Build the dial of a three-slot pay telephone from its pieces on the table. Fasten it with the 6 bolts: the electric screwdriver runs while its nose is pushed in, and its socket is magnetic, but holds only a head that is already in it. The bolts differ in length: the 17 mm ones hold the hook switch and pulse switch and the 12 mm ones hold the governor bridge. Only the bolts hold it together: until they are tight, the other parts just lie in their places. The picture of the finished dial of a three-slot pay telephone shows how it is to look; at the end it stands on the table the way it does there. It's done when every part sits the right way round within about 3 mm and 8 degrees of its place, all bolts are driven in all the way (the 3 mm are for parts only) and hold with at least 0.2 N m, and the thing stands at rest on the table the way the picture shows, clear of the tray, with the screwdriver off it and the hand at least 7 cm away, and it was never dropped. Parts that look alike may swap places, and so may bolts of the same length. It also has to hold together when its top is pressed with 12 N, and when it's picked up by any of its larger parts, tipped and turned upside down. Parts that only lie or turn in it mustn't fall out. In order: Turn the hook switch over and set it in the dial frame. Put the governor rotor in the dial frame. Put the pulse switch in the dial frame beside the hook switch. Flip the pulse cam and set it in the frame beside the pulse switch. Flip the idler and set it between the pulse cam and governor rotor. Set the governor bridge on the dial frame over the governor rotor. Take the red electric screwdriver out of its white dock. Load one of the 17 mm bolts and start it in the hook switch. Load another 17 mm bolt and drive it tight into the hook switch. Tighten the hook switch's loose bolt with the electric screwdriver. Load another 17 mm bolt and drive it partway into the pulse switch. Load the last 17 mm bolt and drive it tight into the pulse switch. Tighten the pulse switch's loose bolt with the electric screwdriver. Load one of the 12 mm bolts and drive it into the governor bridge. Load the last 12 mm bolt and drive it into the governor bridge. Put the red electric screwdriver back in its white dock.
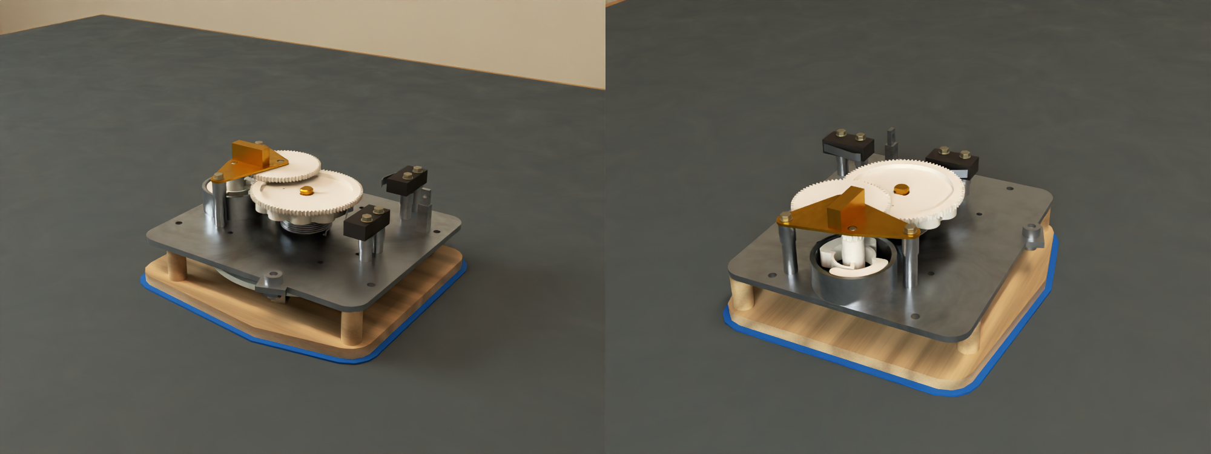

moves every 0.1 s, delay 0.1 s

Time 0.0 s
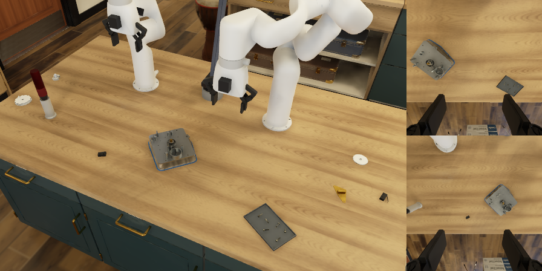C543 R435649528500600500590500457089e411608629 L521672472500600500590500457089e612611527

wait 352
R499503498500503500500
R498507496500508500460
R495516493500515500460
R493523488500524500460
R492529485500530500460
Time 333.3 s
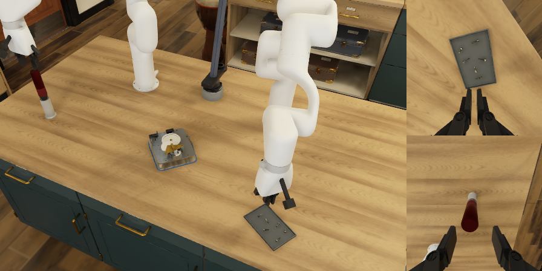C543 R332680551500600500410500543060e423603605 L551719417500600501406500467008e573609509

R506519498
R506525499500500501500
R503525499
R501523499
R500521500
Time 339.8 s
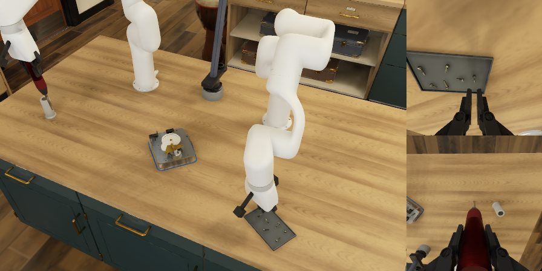C543 R353667516508600503410506543036e417605596 L549732420519597515439500579008e570617495

R537499461500499497500
R539500462500499497500
R539500464501500497500
R540500467501500497500
R545500468501499497500
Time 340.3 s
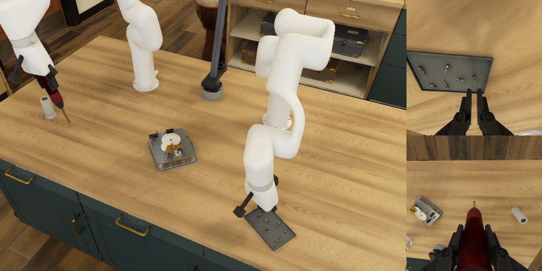C543 R373667495513599505410510543036e414608587 L549732419519597515438500579008e570617496

R545500472501499498500
R545500474501500497500
R544500475500500497500
R545500477500500497500
R549499480501500497500
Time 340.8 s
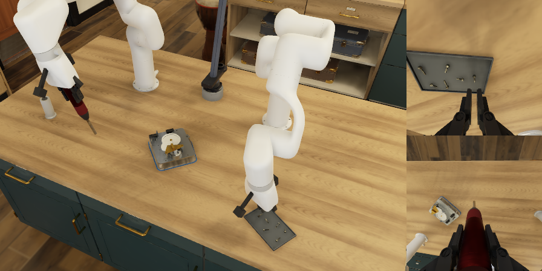C543 R398668480518598506410514542036e415611579 L549732419519597515438500579008e570617496

R550500482
R549501484501499498500e503506488
R548501486501499497500
R548500488501500497500
R552499489500500497500
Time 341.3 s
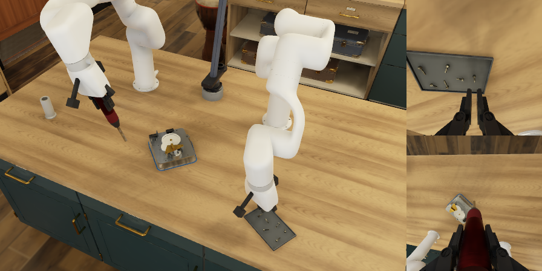C543 R425669471523597509411517542036e417615571 L549732419519597515438500579008e570617496

R553500491500500497500
R553501493501500497500
R552499496501499497500
R551499498500500497500
R554501500500500497500
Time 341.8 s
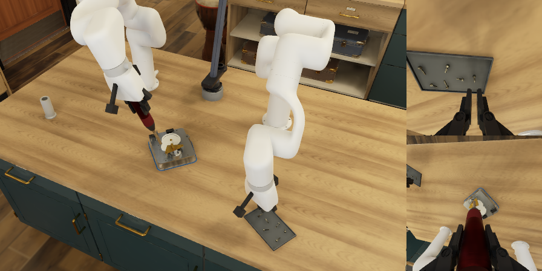C543 R454669467528596510412521542036e423617566 L549732419519597515438500579008e570617496

R555502503501499497500
R552501503
R551499504501500497500
R550499508
R536499507500500498500
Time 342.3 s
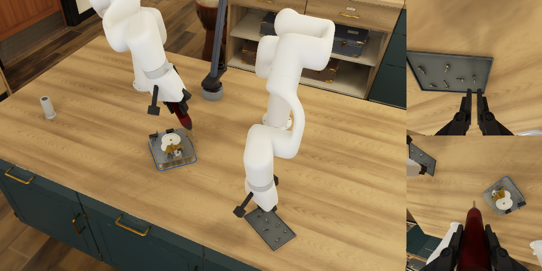C543 R484670469532594512413524542036e430620562 L549732419519597515438500579008e570617496

R525498505
R512501503
hold
hold
hold
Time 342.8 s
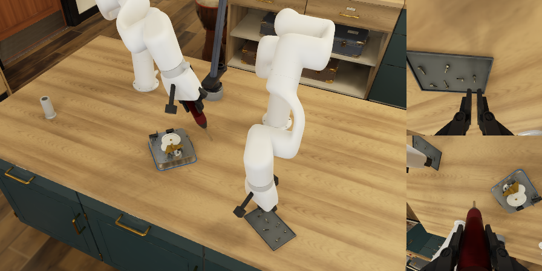C543 R493671471533594512413526542036e434620562 L549732419519597515438500579008e570617496

hold
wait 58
L500501500
L500503501
L500505501
L500506501
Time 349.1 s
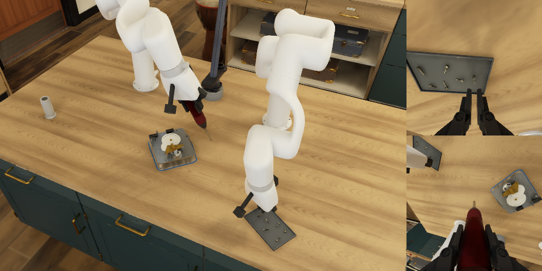C543 R493670471533594512413526542036e434620562 L549732420519597515438500579008e570617495

L500506500
L500506500
L500505500
L500505500
L501506500
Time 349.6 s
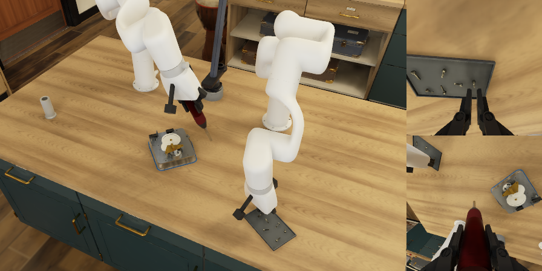C543 R493670471533594512413526542036e434620562 L549735420519597515438500579008e570618494

L501505501
L500504500
L500504500
L500503500
L500502500
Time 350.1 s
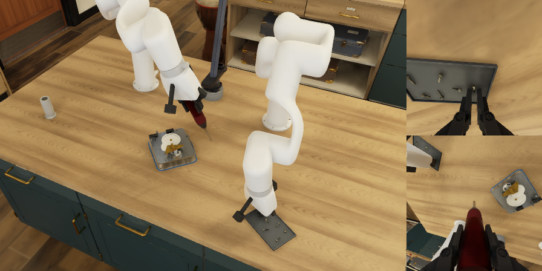C543 R493670471533594512413526542036e434620562 L549738420519597515438500579008e569619493

L500502500
L500502500
L500502499
L500500500
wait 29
L500500499500500500495
hold
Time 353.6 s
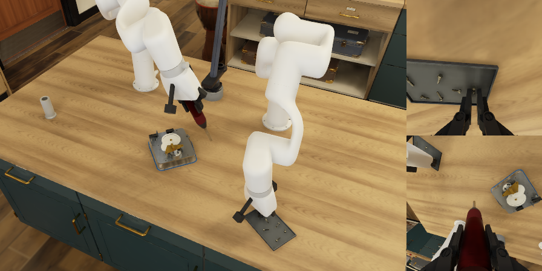C543 R493670471533594512413526542036e434620562 L549739420519597515438500579008e569619493

L500500500500500500491
hold
hold
hold
hold
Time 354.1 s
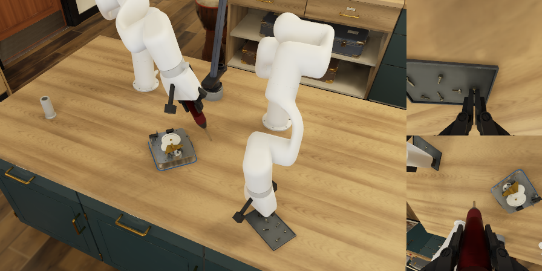C543 R493670471533594512413526542036e434620562 L549739420519597515438500579002e569619492

L500497500
L500493500
L500487499500500501500
L498482500
L492479500502503504500
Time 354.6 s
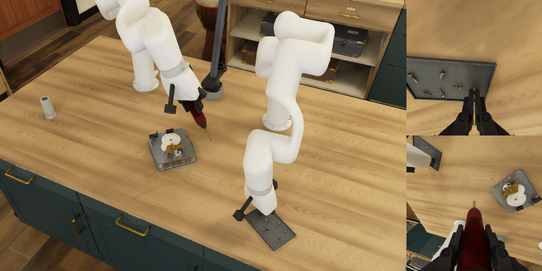C543 R493670471533594512413526542036e434620562 L549736420519597515439500579002e570618494

L483479500504506509500
L475482501507510515500
L467484503509514521500
L464486509508515524500
L466487516507515526500
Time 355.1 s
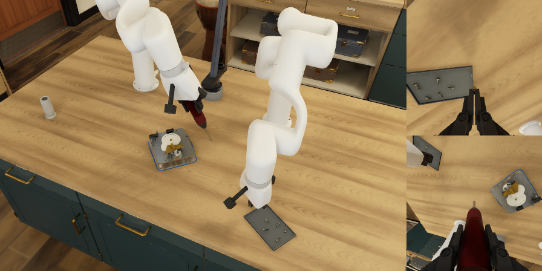C543 R493670471533594512413526542036e434620562 L538725420501598522453481586002e573617495

L470487523506516527500
L475487530504515527500
L481488538502513527500
L485488544501513527500
L491489547500512526500
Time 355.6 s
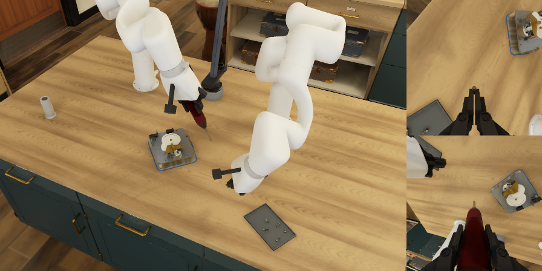C543 R493670471533594512413526542036e434620562 L523718435464587535494461592002e579613500

L497489548499510525500
L501491548499508523500
L504492549498507521500
L503495544498506518500
L499498535498504513500
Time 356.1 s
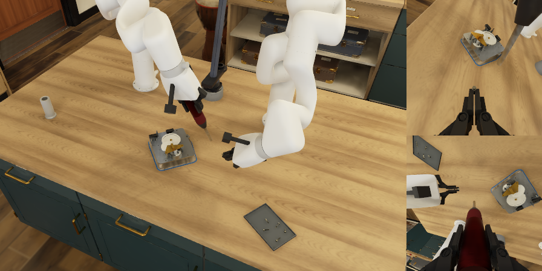C543 R493670471533594512413526542036e434620562 L522713461437566542528469591002e581606516

L494504526499503508500
L488509517
L486512512
L486513510
L490510506
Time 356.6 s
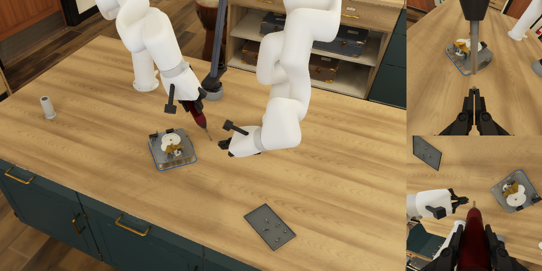C543 R493670471533594512413526542036e434620562 L518715473431558544536475590002e579605520

L493506505
L497503502
L499501501
hold
hold
hold
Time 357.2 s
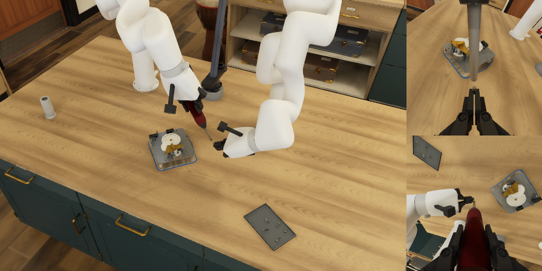C543 R493670471533594512413526542036e434620562 L514718476431558543535475590002e579605518

L500500499500500501500
hold
hold
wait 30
R500500500
R501502500
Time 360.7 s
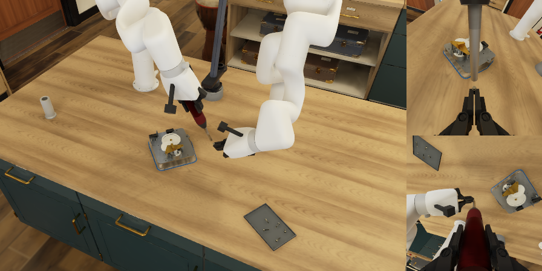C543 R493670471533594512413526542036e434620562 L514718475431557543536475590002e579605518

R502503500
R502503501
R502503501
R501503500
R501502500 L500499500
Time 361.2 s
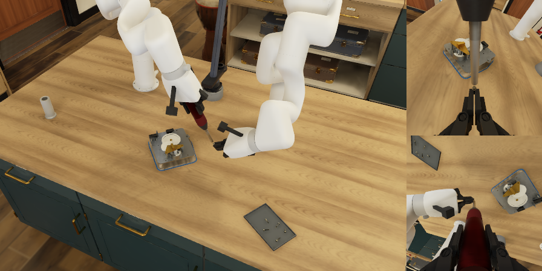C543 R494673471533594512413526542036e434620562 L514718475431557543536475590002e579605518

R501502500
R501501500
R501501500
R501501500
R501501500
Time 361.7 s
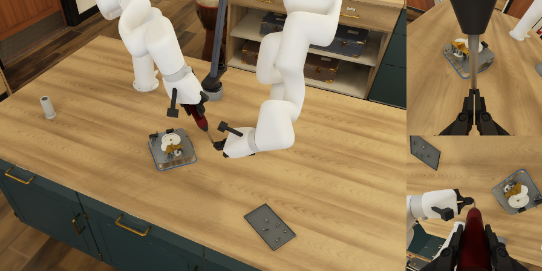C543 R494674471533594512413526542036e434620562 L514718475431557543536475590002e579605518

R501502501
R501503501
R500498500
L500498499
R500498500
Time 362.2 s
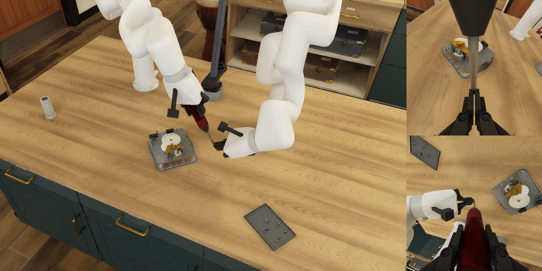C543 R494675471533594512413526542036e434620562 L514718475431558543536475590002e579605518

hold
L500500500
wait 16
R501500500
R502500500
hold
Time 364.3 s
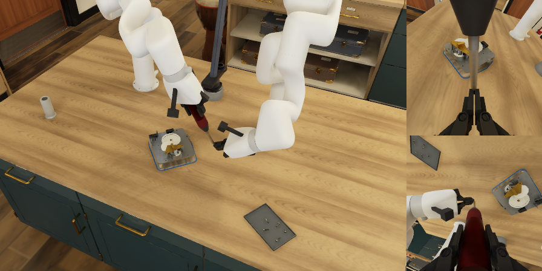C543 R495674471533594512413526542036e434620562 L514718475431557543536475590002e579605518

R501500500
R501500500
R501500501
hold
R500501501502504500500
R500501500504511501500
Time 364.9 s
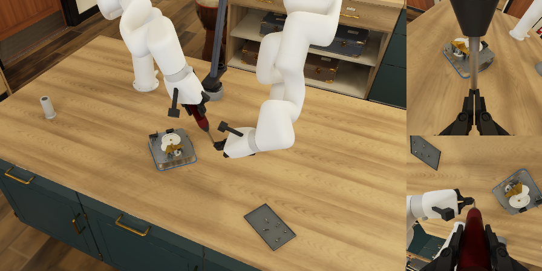C543 R495674471533594512413525543036e434620562 L515718475431558543536475590002e579605518

R500500500506515502500
R501500500506516502500
R501500500506516502500
R501500500506517502500
R501500500506517502500
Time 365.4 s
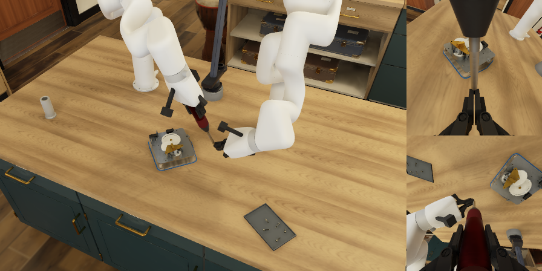C543 R495675471533594512429516568036e435620562 L514718475431558543536475590002e579605518

R501500500506516502500
R501500500506516502500
R500499501505516502500
R500499501505516502500
R501499500506516502500
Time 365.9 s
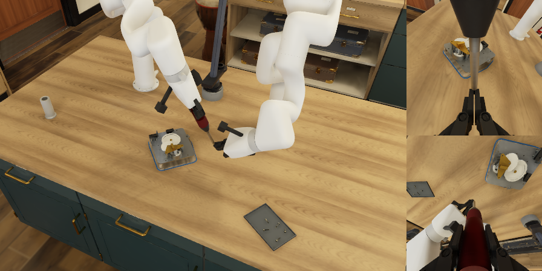C543 R495674471533594512454505588036e436619563 L514718475431558543536475590002e579605518

R501500500506516502500
R500500500506516501500
R500499500506516502500
R501499500506516502500
R500499500504512501500
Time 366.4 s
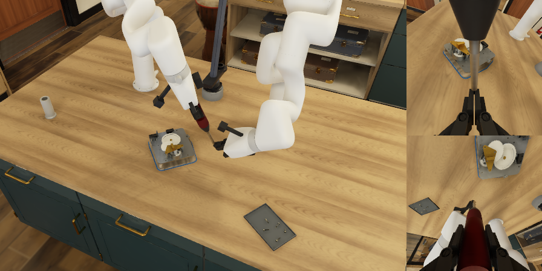C543 R495675471532594512483493598036e437619563 L514718475431557543536475590002e579605518

R500499499502505500500
R500499499
hold
Re506498503
hold
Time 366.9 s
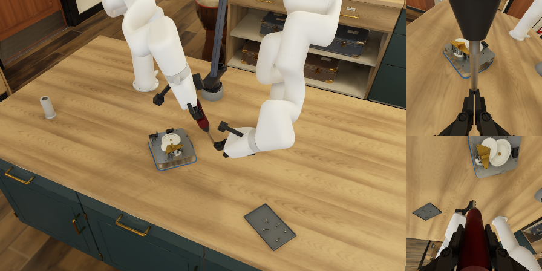C543 R495675471533594513491490599036e438619563 L514718475431557543536475590002e579605518

hold
hold
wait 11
L500500500500500500514
L500500500500500500503
R500498500
